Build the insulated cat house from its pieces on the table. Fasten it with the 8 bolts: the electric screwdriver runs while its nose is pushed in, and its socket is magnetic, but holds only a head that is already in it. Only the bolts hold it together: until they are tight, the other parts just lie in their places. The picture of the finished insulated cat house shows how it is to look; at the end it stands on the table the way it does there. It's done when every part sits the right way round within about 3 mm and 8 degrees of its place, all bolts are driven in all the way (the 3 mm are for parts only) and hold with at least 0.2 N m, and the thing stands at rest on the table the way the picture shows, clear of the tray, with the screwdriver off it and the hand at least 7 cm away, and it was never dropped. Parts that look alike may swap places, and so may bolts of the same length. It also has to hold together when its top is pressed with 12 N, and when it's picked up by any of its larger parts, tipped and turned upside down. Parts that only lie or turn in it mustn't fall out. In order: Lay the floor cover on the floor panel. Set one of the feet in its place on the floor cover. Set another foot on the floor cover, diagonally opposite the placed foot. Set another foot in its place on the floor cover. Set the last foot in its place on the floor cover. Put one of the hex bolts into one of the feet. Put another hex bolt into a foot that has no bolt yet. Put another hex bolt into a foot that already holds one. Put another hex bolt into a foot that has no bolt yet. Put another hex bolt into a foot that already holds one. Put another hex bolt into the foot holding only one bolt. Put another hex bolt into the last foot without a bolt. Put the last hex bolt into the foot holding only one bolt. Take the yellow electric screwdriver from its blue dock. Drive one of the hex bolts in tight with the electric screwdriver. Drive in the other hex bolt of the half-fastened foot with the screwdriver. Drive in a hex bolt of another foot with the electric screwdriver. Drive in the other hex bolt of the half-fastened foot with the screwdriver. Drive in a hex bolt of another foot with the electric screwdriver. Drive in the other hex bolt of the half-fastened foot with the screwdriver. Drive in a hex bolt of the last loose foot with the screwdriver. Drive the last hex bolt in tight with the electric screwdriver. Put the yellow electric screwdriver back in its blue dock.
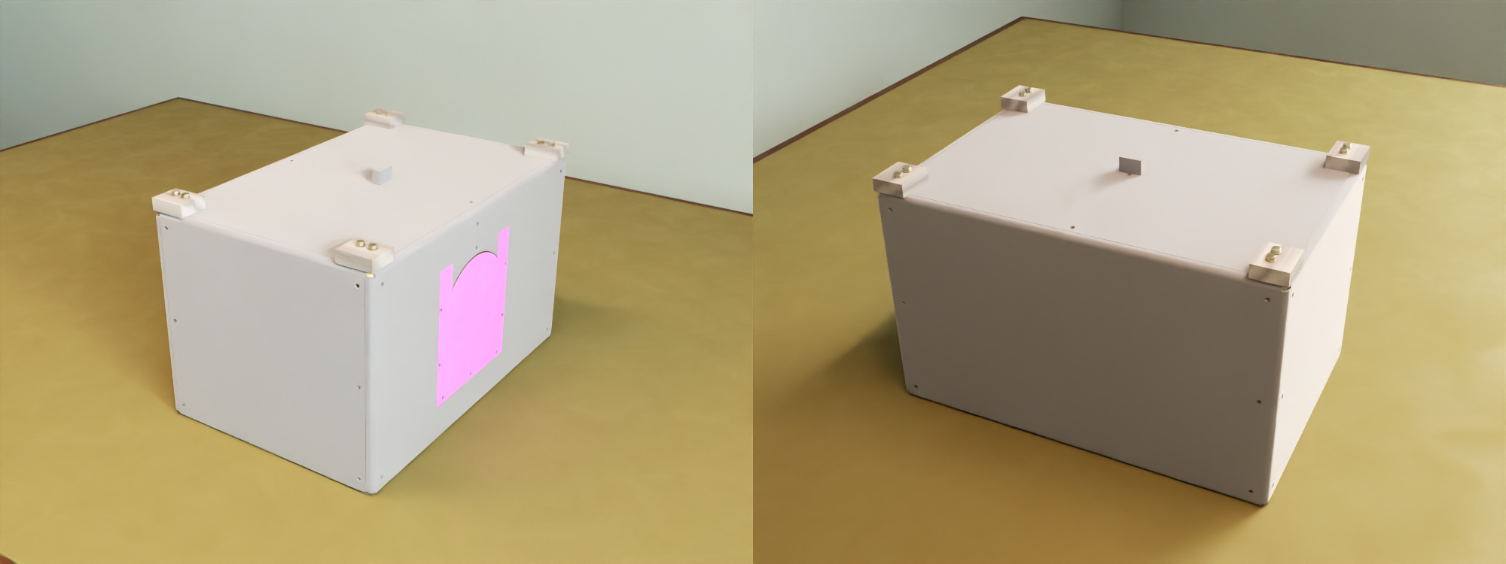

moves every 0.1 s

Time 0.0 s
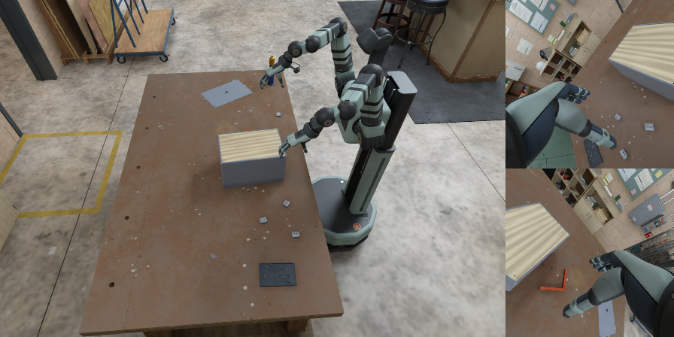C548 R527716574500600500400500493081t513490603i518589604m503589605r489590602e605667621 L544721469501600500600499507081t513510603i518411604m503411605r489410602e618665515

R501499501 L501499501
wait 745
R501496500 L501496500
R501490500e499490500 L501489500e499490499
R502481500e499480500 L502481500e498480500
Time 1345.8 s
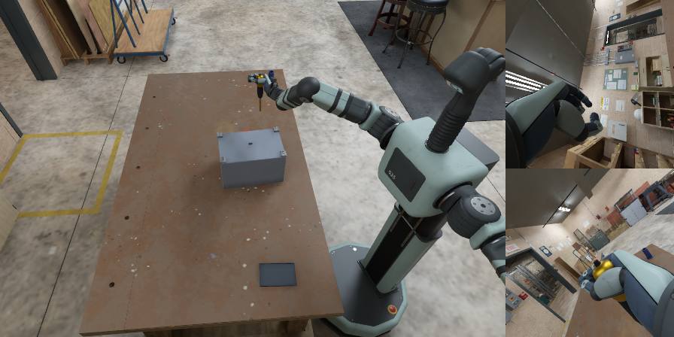C548 R502703574402494521521500598000t512534601i518536603m504533602r490538602e556662490 L575712265407534483536567436006t514474591i515447592m505463562r491466555e674690298

R525494480499485499500i495472478
R529502472500488499500
R530511468500491500500e509483507
R527518469
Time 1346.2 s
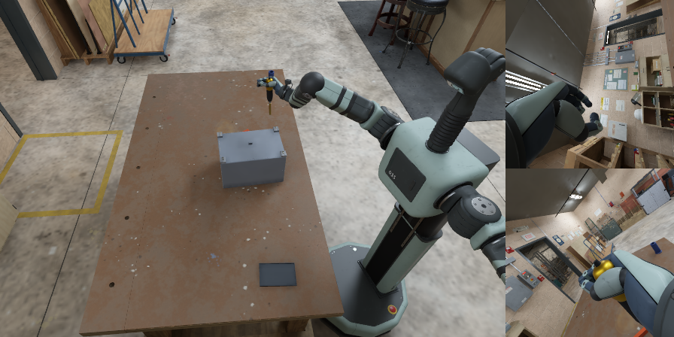C548 R511703565400495505505500600000t512534601i518536603m504533602r490538602e558655489 L576712265407534483536567436006t514474591i515447592m505463562r491466555e674690298

R523521474
R517522481500499499500
R510520488
R505514494
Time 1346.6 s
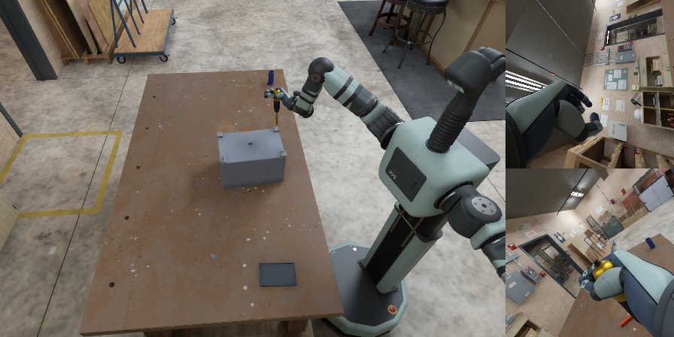C548 R520712555400495502502500600000t512534601i518536603m504533602r490538602e566651503 L576712265407534483536568436006t514474591i515447592m505463562r491466555e674689298

R502508498
hold
hold
hold
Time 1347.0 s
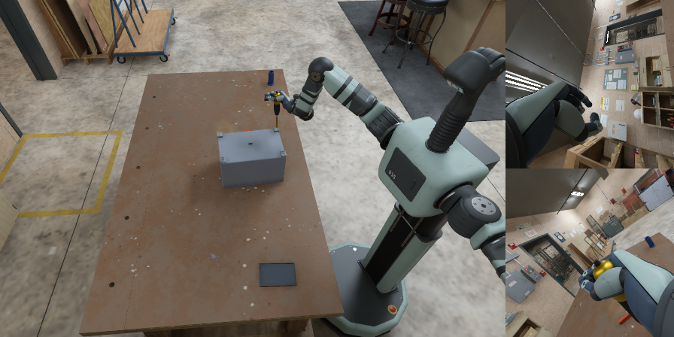C548 R520715553400495502502500600000t512534601i518536603m504533602r490538602e566653505 L576712265407534483536567436006t514474591i515447592m505463562r491466555e674689298

hold
hold
hold
R501500500
hold
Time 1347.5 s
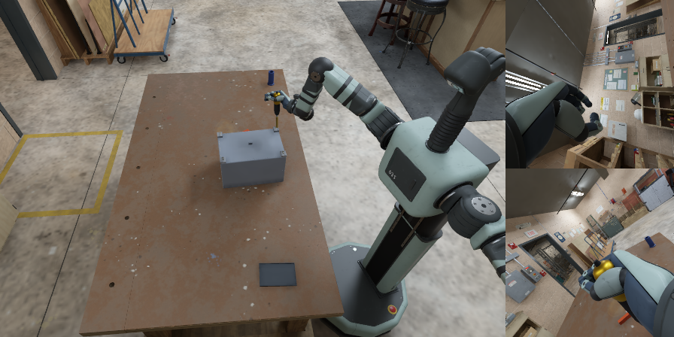C548 R520715553400495502502500600000t512534601i518536603m504533602r490538602e566653505 L576712265407534483536567436006t514474591i515447592m505463562r491466555e674689298

hold
hold
hold
hold
hold
hold
hold
hold
hold
hold
hold
hold
hold
hold
hold
Ri495472478
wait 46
L501499501
L498499505
L494498510501501500500
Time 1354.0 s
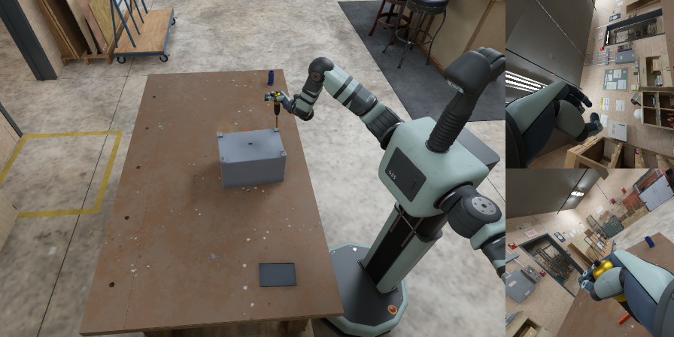C548 R520715553400495502502500600000t512534601i518536603m504533602r490538602e566653505 L575712266407534484536568436006t514474591i515447592m505463562r491466555e674689298

L487497519502503500500
L482496527502504500500
L477498535503504500500
L475501541503503500500
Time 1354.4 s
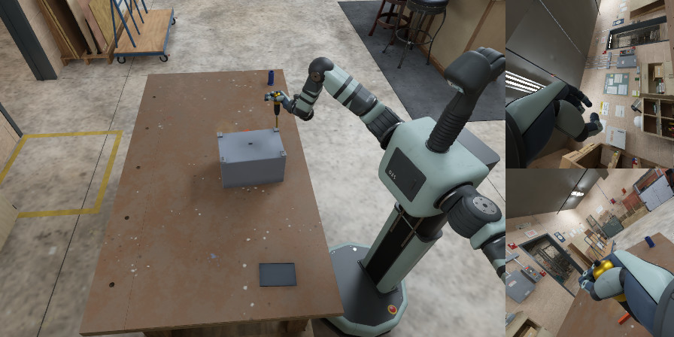C548 R520715553400495502502500600000t512534601i518536603m504533602r490538602e566653505 L568711276407535489533570436006t514474591i515447592m505463562r491466555e674689298

L474502545503503499500
L475502545502504499500
L476501546502504499500
L477499546502504499500
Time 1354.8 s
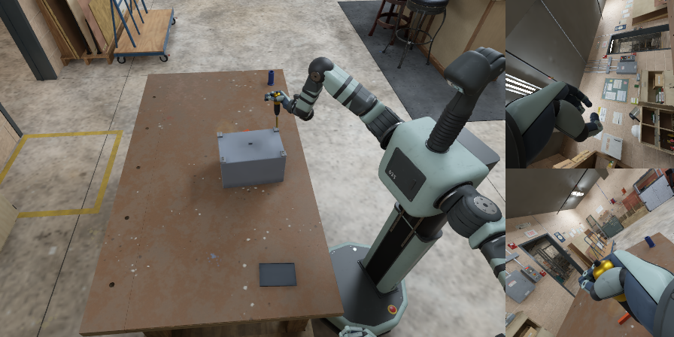C548 R520715554400495502502500600000t512534601i518536603m504533602r490538602e566653505 L556712295407536495531571437006t514474591i515447592m505463562r491466555e670688297

L478499547502503499500
L479500548502503500500
L481501549502503499500
L482501549502503499500e477501499
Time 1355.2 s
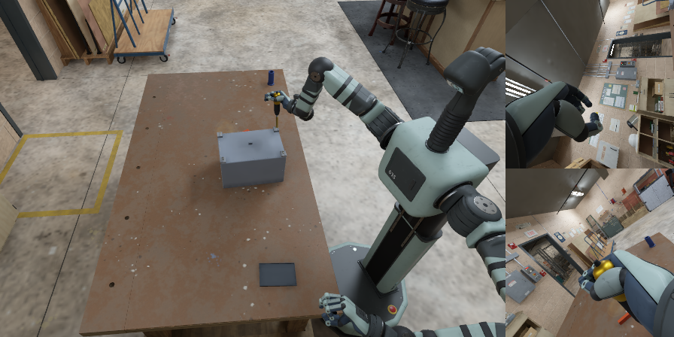C548 R520715554400495502502500600000t512534601i518536603m504533602r490538602e566653505 L546713318407538501529573438006t514474591i515447592m505463562r491466555e662686296

L484500551502503499500
L485501553502503499500
L486501552502503499500
L487503551501503498500
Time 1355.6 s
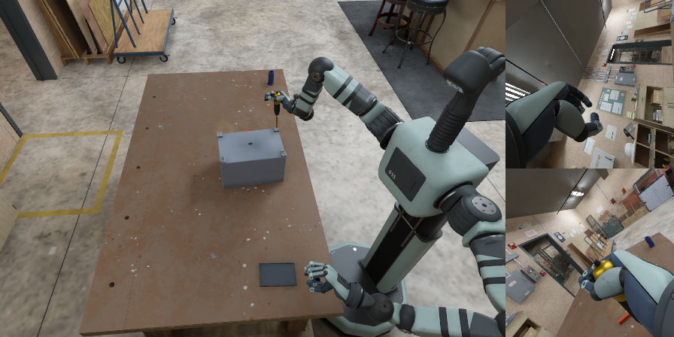C548 R520715554400495502502500600000t512534601i518536603m504533602r490538602e566653505 L540713337408539505528574439006t514474591i515447592m505463562r491466555e650687297

L488503550501503499500
L489502551501503499500
L491502551502503498500
L493501551501503498500e466506512
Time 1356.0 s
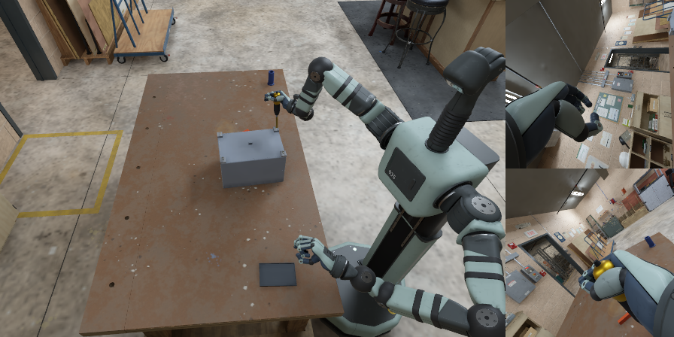C548 R520715554400495502502500600000t512534601i518536603m504533602r490538602e566653505 L534715361410542510527575439006t514474591i515447592m505463562r491466555e636687300

Re500500499 L495502551501503498500
L496503551501502499500
L498503552501502498500
Rt510520490 L498500553501503498500
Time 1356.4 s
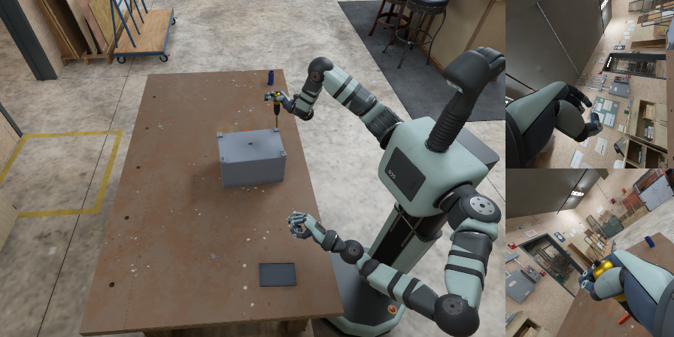C548 R520715554400495502502500600000t512534601i518536603m504533602r490538602e566653505 L532716381411543513527575439006t514474591i515447592m505463562r491466555e621691306

L500502553501503498500
L502503552500502498500
L503502552500502498500
Rt510520491 L504501552500502498500
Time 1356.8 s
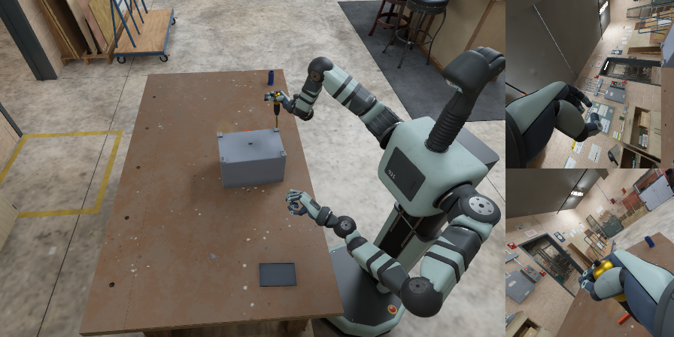C548 R520715554400496502502500600000t512534601i518536603m504533602r490538602e566653506 L532717406413547517528574439006t514474591i515447592m505463562r491466555e607693318

L506502551500502497500
L509502551500502497500e475510534
L510502550500502497500
L511503549500502497500
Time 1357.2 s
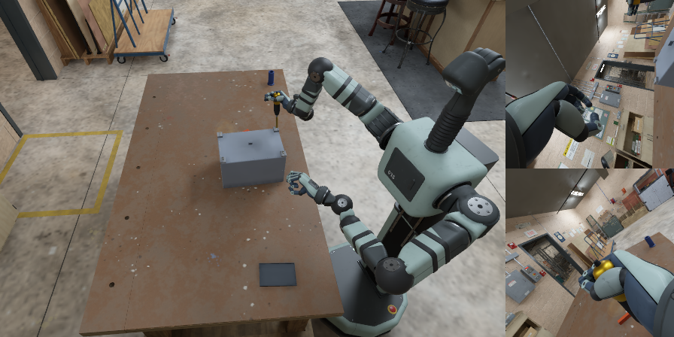C548 R520716554400496502502500600000t512534601i518536603m504533602r490538602e566653505 L534719425416550519529573438006t514474591i515447592m505463562r491466555e596697332

L512501550500503497500e482508539
L514502551499502497500
L516501545499502497500
L517503536499502497500
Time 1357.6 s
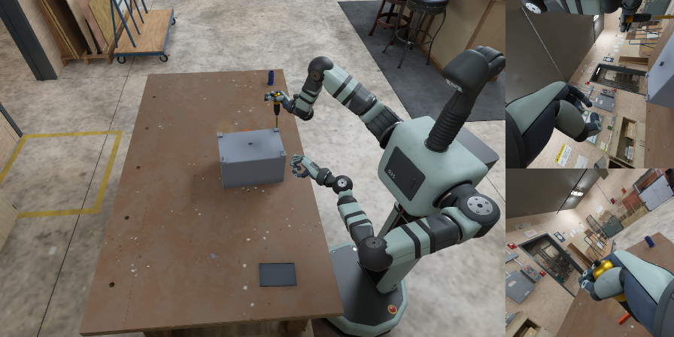C548 R520716554400496502502500600000t512534601i518536603m504533602r490538602e567652506 L540720448419555521531570436006t514474591i515447592m505463562r491466555e589700349

L514502525499501497500
L510501515
L506500506500501499500
hold
